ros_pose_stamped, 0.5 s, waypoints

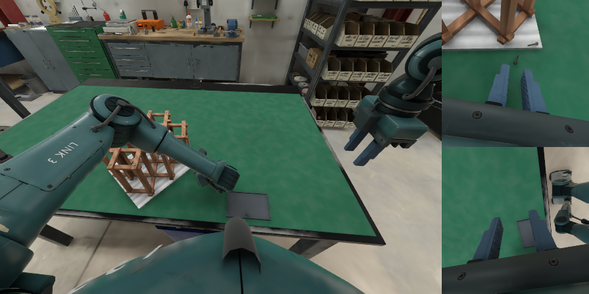R 399 -290 272, -1 0 -100, -100 0 1, 38. L 498 112 37, 61 47 -64, 61 -79 0, 18. Base. Head 5 45. Camera 110 7 556, 71 6 -71, 9 -100 0
right_pose: {position: {x: 0.3993, y: -0.2900, z: 0.2725}, orientation: {x: 0.706, y: -0.708, z: -0.003, w: 0.000}}
right_gripper: {position: 0.0376}
left_pose: {position: {x: 0.4984, y: 0.1116, z: 0.0366}, orientation: {x: -0.857, y: -0.293, z: -0.401, w: 0.138}}
left_gripper: {position: 0.0180}
base: {forward: 0.0000, left: 0.0000, turn_left: 0.000}
head: {pan: 0.086, tilt: 0.784}

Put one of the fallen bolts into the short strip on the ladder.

right_pose: {position: {x: 0.3993, y: -0.2903, z: 0.2724}, orientation: {x: 0.706, y: -0.708, z: -0.004, w: 0.000}}
left_pose: {position: {x: 0.5205, y: 0.1304, z: 0.0248}, orientation: {x: -0.884, y: -0.201, z: -0.412, w: 0.092}}
left_gripper: {position: 0.0140}
base: {forward: 0.0000, left: 0.0001, turn_left: 0.000}
